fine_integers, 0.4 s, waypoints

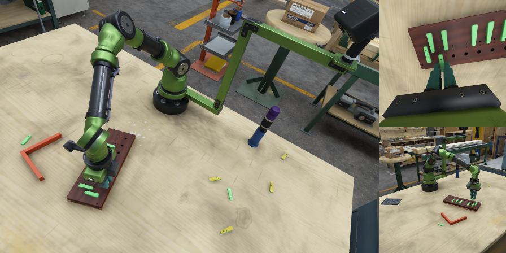R 481 92 821, 0 0 -100, -92 -38 0, 12. Camera 654 378 1460, -62 -24 -74, -53 83 18
48134,9176,82118,26123,-17418,-40,1156

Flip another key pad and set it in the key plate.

48809,7532,80639,25901,-17765,-25,925
